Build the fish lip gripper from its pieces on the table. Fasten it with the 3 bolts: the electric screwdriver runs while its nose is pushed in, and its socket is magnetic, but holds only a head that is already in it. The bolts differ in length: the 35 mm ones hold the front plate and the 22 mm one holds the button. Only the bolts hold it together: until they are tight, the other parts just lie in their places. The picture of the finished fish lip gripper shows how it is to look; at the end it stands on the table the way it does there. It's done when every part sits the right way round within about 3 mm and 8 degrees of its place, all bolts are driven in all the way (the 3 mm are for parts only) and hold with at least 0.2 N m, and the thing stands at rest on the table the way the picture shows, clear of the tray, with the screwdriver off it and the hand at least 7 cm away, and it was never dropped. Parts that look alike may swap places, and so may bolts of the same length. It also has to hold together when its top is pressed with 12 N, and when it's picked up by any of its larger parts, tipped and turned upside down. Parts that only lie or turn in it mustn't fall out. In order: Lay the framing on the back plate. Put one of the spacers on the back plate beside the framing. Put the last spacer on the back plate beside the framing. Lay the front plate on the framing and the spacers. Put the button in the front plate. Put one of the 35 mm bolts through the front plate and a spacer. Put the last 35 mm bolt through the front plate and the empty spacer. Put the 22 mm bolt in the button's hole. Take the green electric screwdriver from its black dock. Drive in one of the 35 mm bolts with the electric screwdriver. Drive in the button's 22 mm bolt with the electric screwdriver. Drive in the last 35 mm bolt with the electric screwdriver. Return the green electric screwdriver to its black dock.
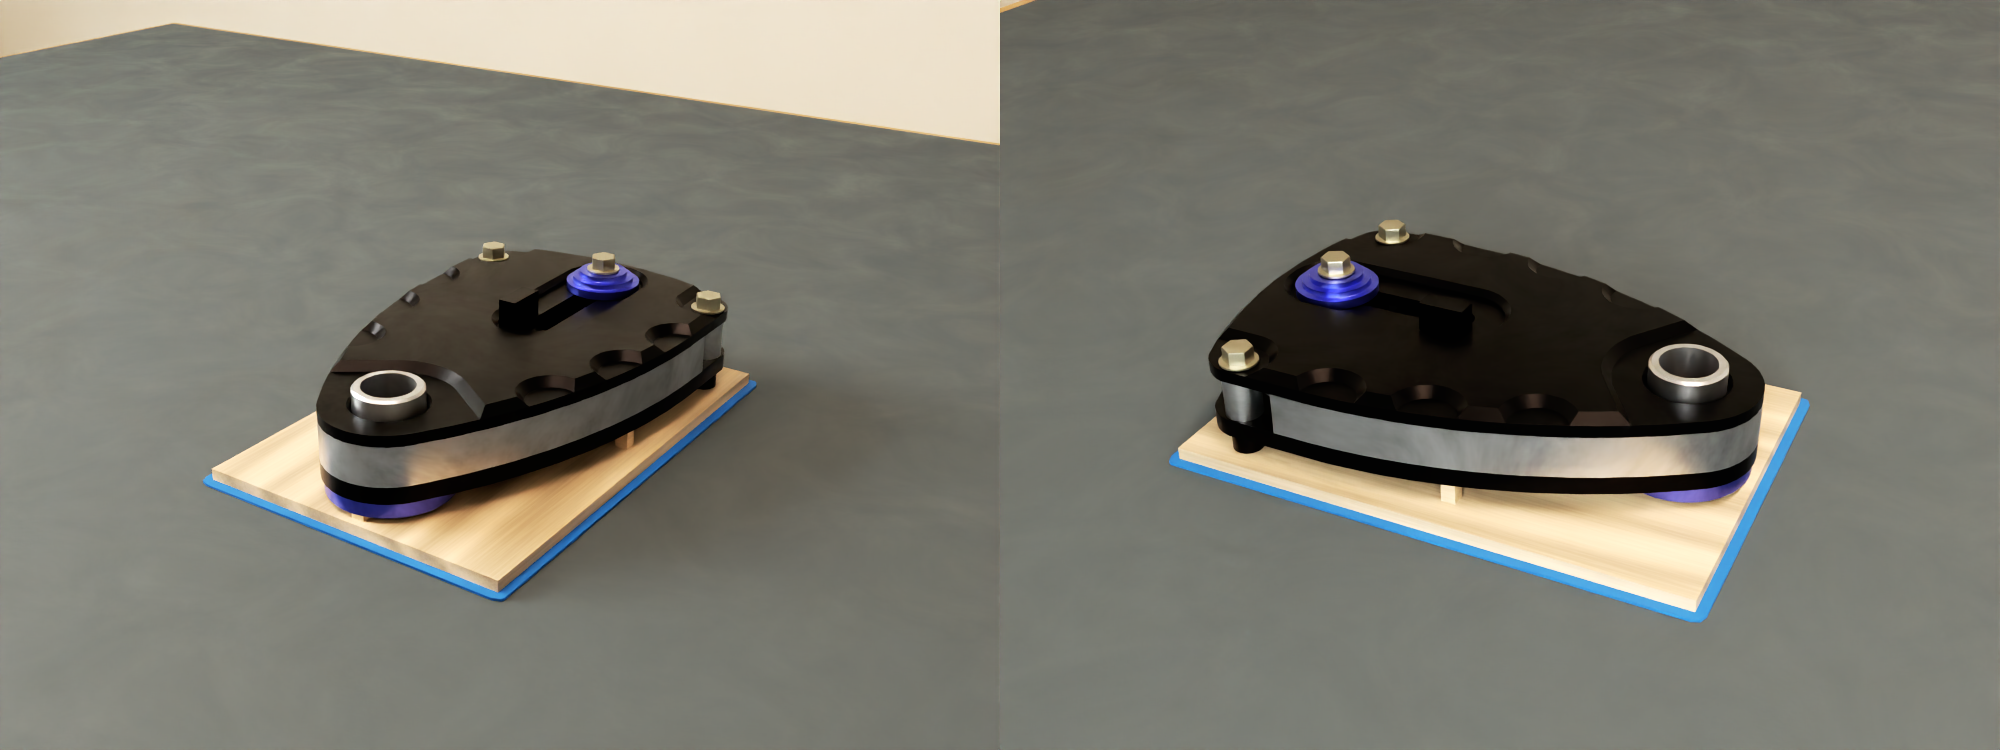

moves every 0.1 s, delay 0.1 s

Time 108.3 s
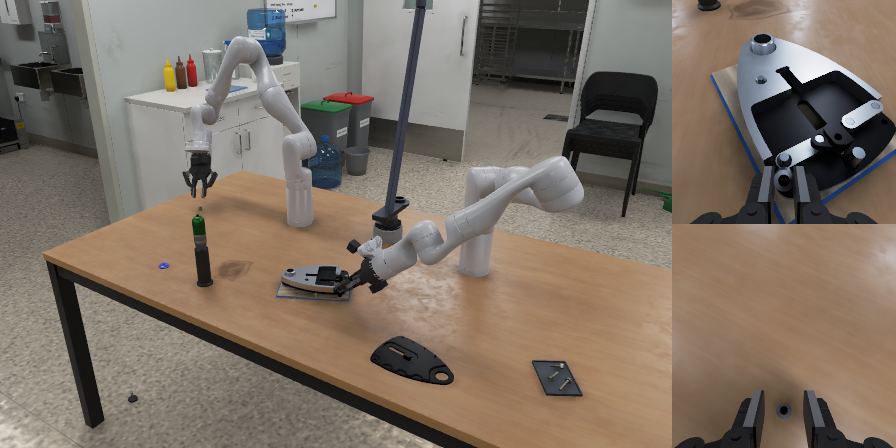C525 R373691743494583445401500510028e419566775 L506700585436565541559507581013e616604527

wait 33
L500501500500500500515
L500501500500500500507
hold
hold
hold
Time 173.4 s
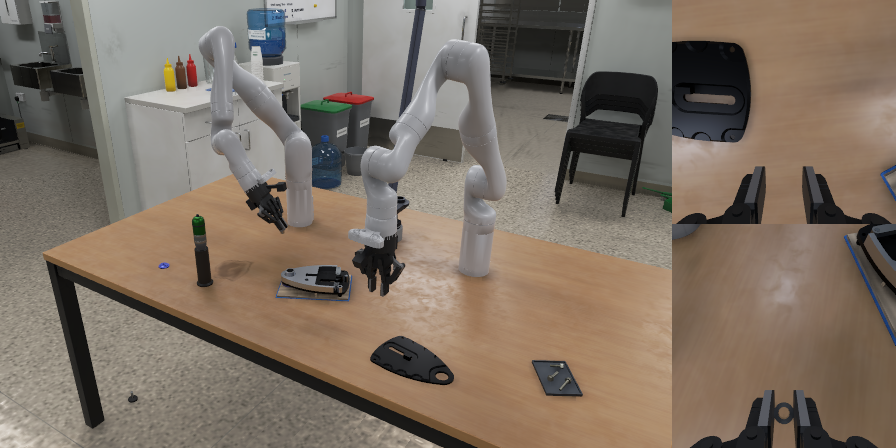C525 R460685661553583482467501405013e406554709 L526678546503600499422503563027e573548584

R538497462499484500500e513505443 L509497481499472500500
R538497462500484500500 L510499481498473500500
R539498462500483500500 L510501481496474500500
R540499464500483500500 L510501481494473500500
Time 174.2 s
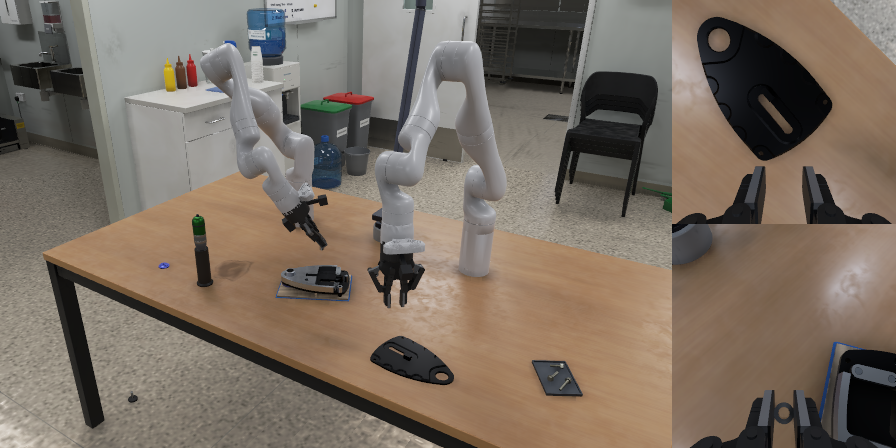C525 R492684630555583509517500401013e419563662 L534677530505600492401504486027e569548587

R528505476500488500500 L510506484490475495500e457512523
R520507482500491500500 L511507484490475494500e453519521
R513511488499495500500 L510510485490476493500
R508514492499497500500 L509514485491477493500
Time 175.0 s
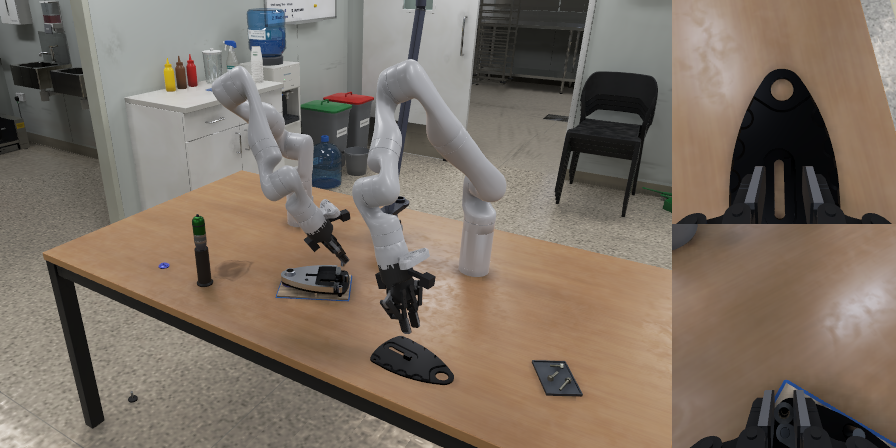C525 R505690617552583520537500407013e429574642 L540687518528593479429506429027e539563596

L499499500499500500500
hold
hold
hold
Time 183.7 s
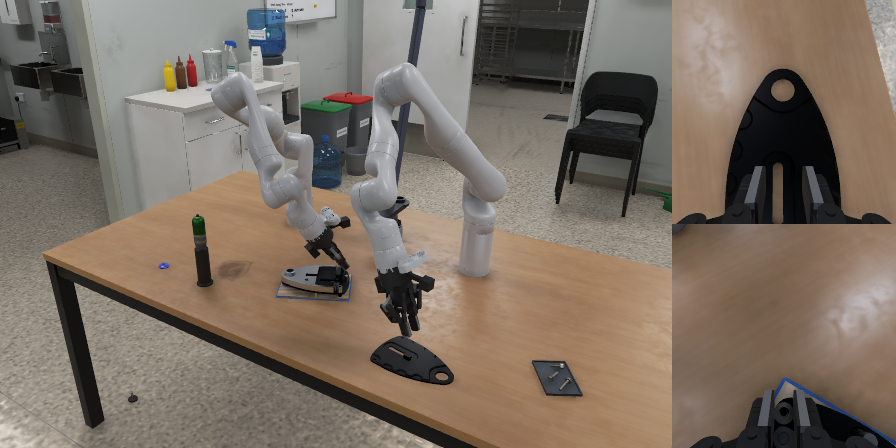C525 R506695617552583521537500407013e429578640 L540688517529593478430505429027e538564596

hold
hold
hold
hold
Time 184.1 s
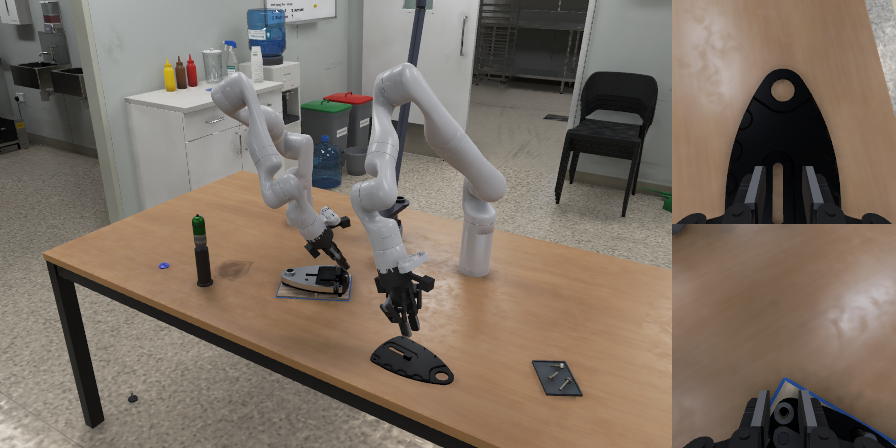C525 R506695617552583521537500407021e429578640 L540688517529593478430505429027e538564596

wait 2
R500493500
R501485500
R501480499
R500481499
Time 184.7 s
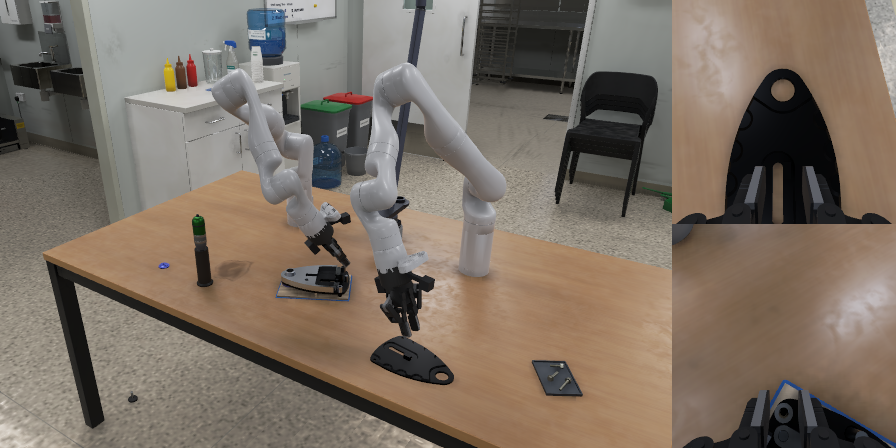C525 R506691617552583521536500407021e429576641 L540688517529593478430505429027e538564596

R500487499
R500495500
hold
hold
hold
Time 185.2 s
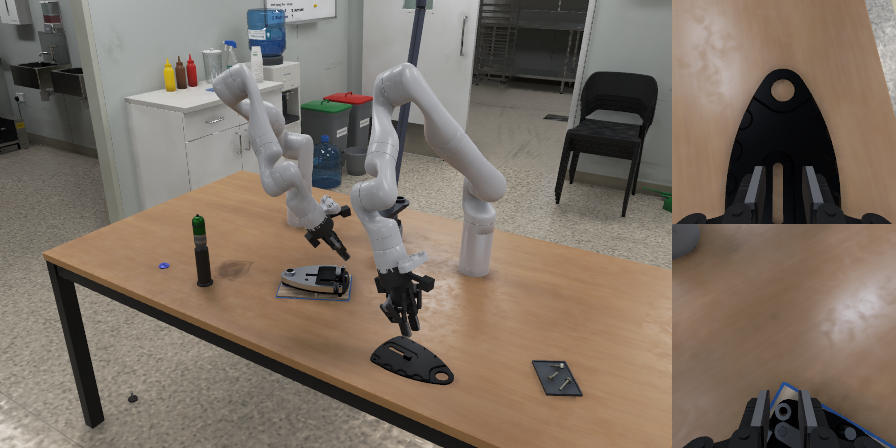C525 R506687617552583521537500407021e430573644 L540688517529593478430505429027e538564596

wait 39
L500504500
L500513500
L500522500500500499500
L499526499
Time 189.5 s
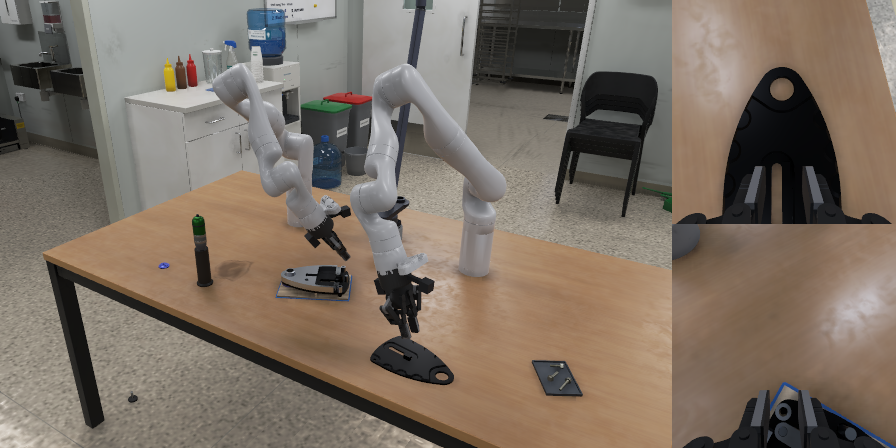C525 R506687617552583521537500407021e430573644 L540689517529593478430505429027e537565595

L497525498500500499500
L498521498
L498516499
L499513500
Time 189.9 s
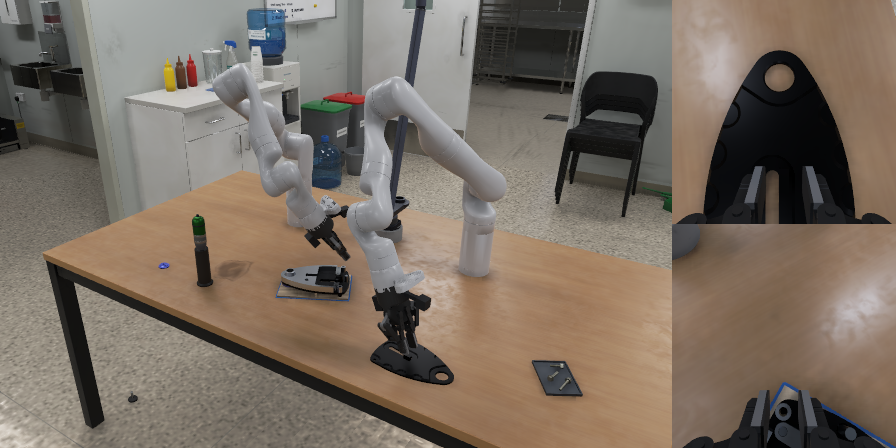C525 R506687617552583521537500407021e430573644 L540700517531593478430507429027e532572592

L499510500
hold
hold
L500500500500500500480
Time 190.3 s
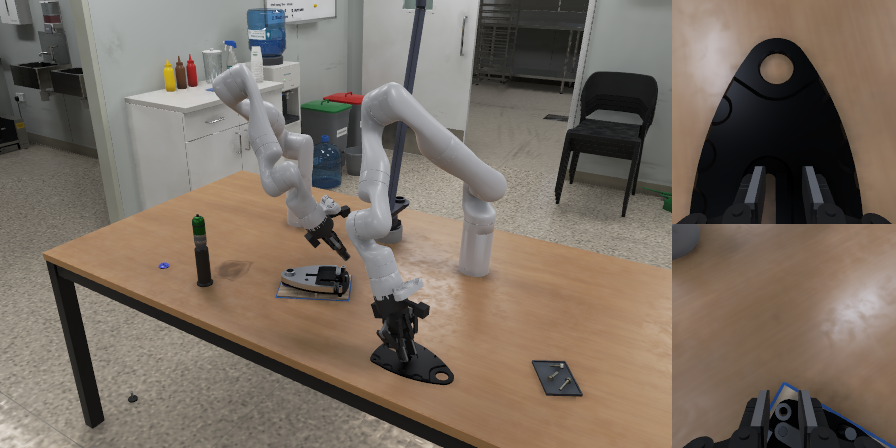C525 R506687617552583521537500407021e430573644 L539704517531593478430507429027e530575591

hold
hold
hold
hold
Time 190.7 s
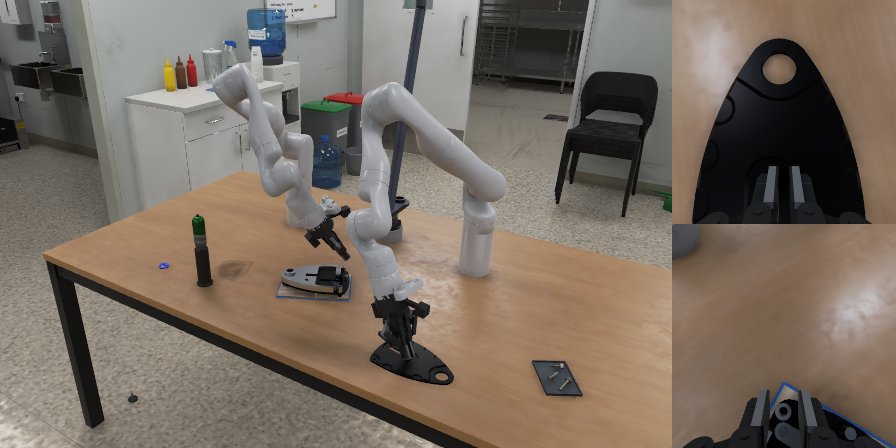C525 R506687617552583521537500407021e430573644 L540704517531593478430507429008e530575591

hold
L499501499500500500497
L499501499500500500504
hold
hold
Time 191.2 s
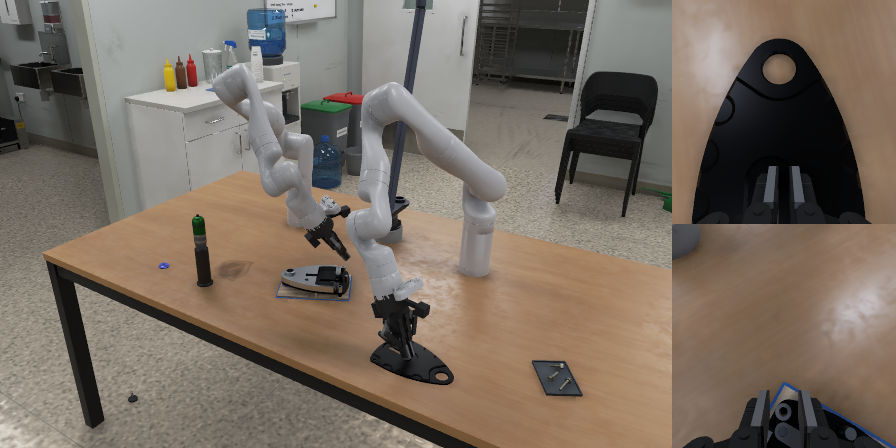C525 R506687617552583521537500407021e430573644 L540704517531593479430507429007e530575591

hold
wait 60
R500500500500500500522
R491500503499502501500 L498491501500501501500
R477500508499504503500e494486517 L496478504500503501500
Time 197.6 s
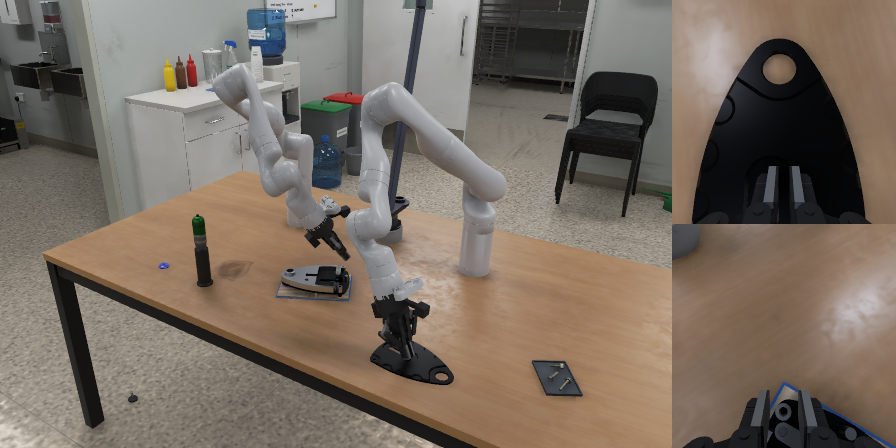C525 R506687617552583520536500407021e430573644 L539704517531593479430507429007e530575591

R463499513498508504500 L491468513500510501500
R457499516498510505500 L486470524501519500500
R452500519498510506500 L482478532500525500500
R450500519498510506500 L481485534500527500500
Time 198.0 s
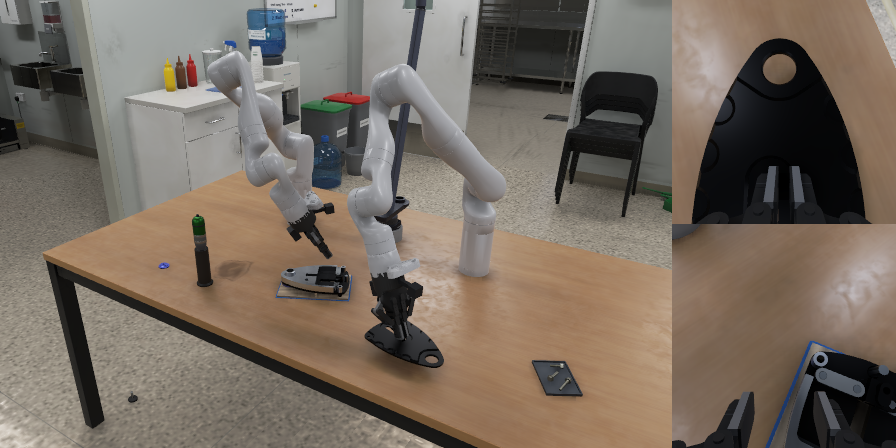C525 R490687623548587512525500403043e425566654 L535693524525593474417506444007e536565598

R449500518499511507500 L480491534501528501500
R450499515499511507500 L478493532502528501500
R449498513499511507500 L478494532501528501500
R447499511499511507500e499486528 L479494532501528500500
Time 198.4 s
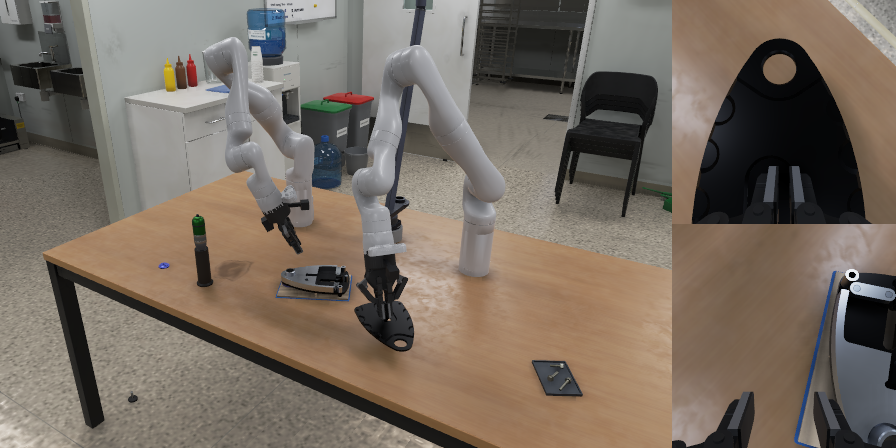C525 R469687630541591503509499400043e420557669 L527689539512594467402506482007e545555609

R447499510500510507500 L479494533502528500500
R445501509500511507500 L478494533502528500500
R445500508500511507500 L479495534501527500500
R446498508500511507500 L479495534501527501500
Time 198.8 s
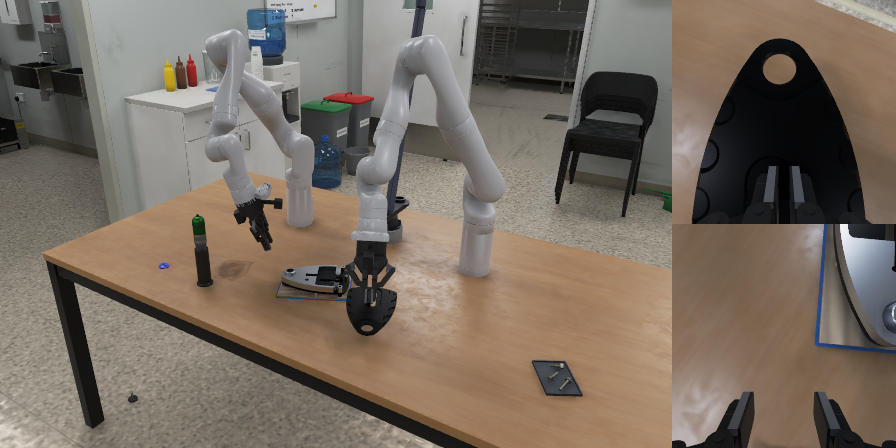C525 R447687634532595497493499400043e419553680 L518688553498594466403506524007e554548612

R446497506501511507500 L478495534502528500500
R446499507501511507500 L479494534502528500500
R447499506501511507500 L480494534502528500500
R447498504502511507500 L480494534501528500500
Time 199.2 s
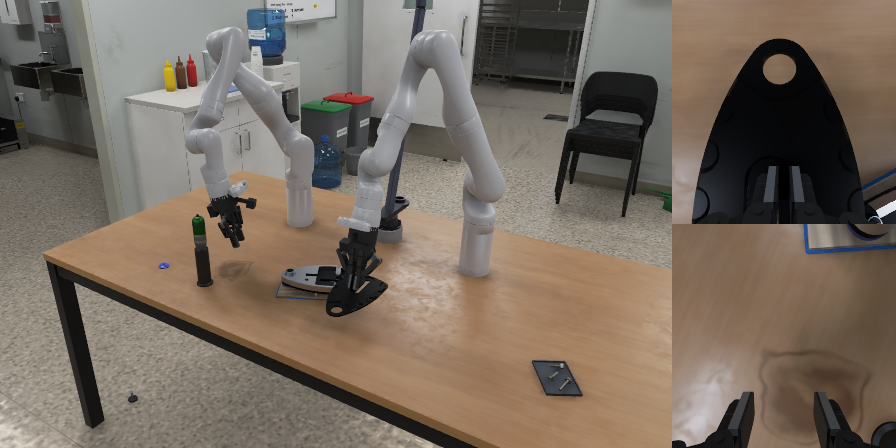C525 R425686637522597493477498403043e418551687 L510686568485595472421506562007e561545612

R447498502502511507500 L480495534501528499500
R447500501502511507500 L479495535501528500500
R446501500502510507500 L479495534502528500500
R446500498503510507500e494507489 L479495535502528499500
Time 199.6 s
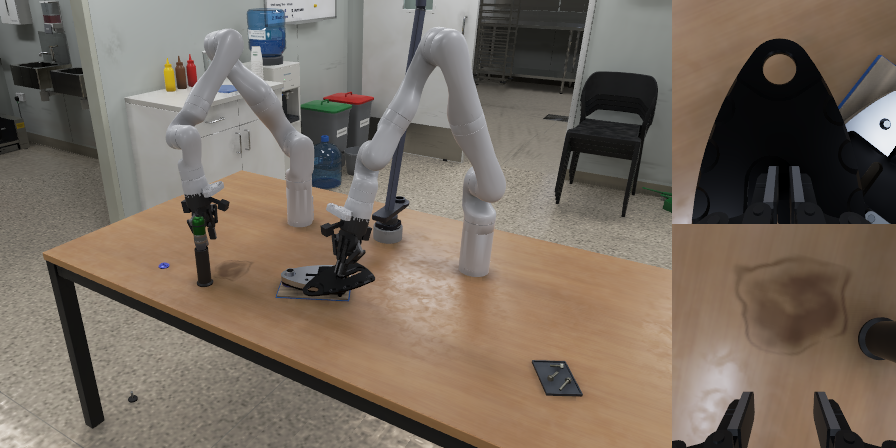C525 R402686638511599493462498408043e416552688 L502684583475595481454506588007e566543608

R446501496503511507500 L479496534501527499500
R447503493503511506500 L479498533501527499500
R453506492503509506500 L481500529501525499500
R461509493502507505500 L485503525501521499500
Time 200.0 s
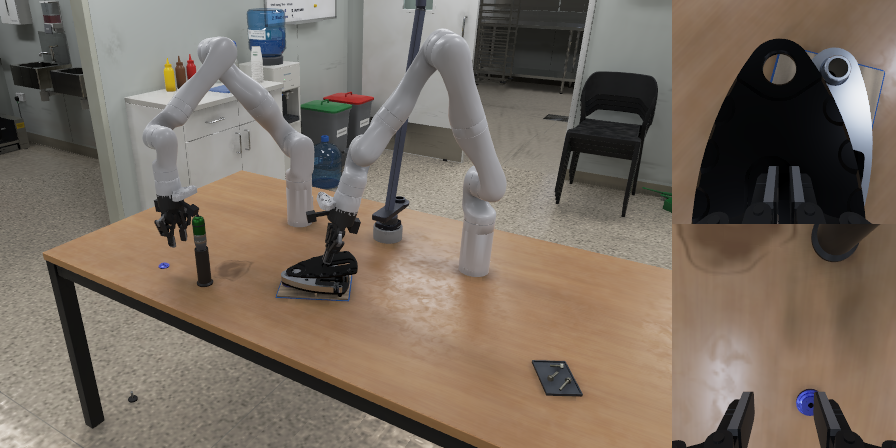C525 R380687635501600496448498415043e411556683 L494683597472596493493506600007e566544601

R473514495502505504500 L490508519501515500500
R485519498501503502500 L494513512501510500500
R496515498500501501500 L497510506501505500500
R498506500 L499504502500502500500
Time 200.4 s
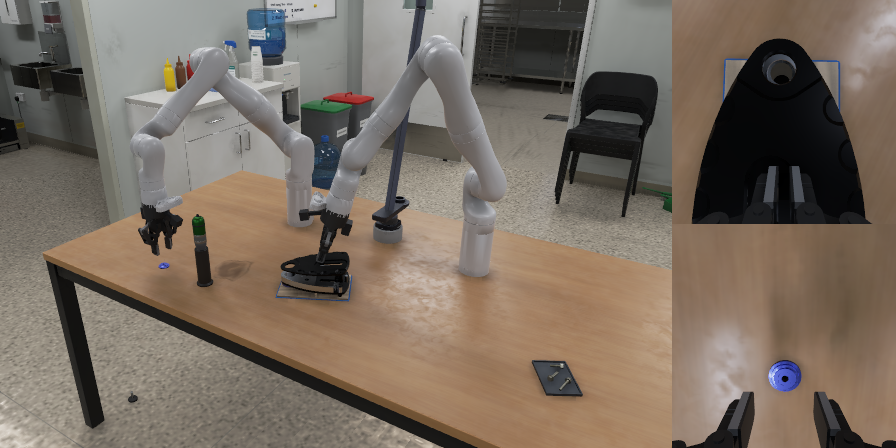C525 R370693633497600499443498418043e406563677 L490687604472596499513504599007e562548596

hold
hold
hold
hold
hold
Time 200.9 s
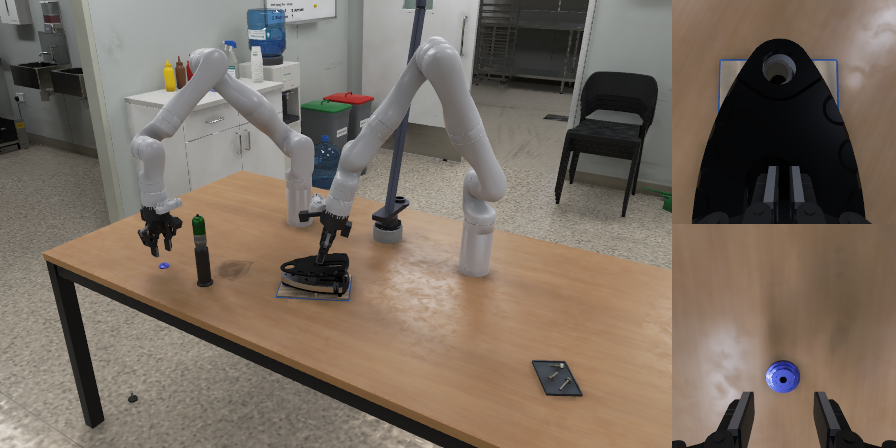C525 R370694633497600499442497418043e406563676 L490687604472596500514505599007e561549595

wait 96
L499499500500500498500
L497499499499500495500
L495498499498500493500
L496497499498500492500
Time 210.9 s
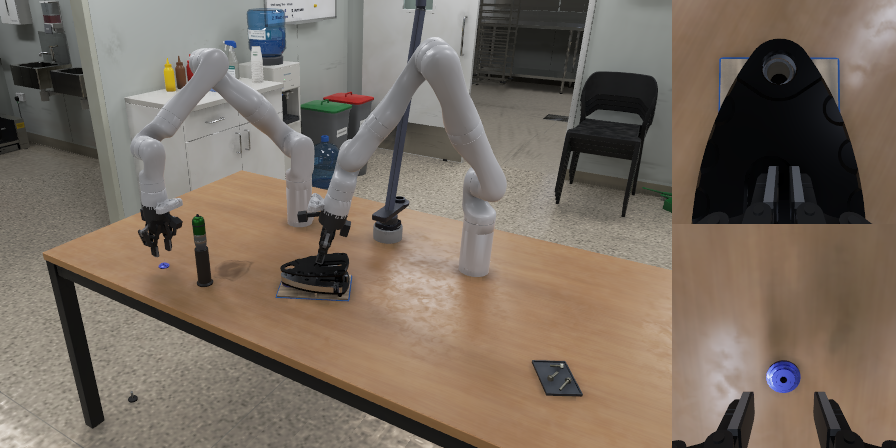C525 R370694633497600499442497418043e406563677 L490687604475597499514504599007e559550595

L498497499499500494500
L499499500
L499500501
hold
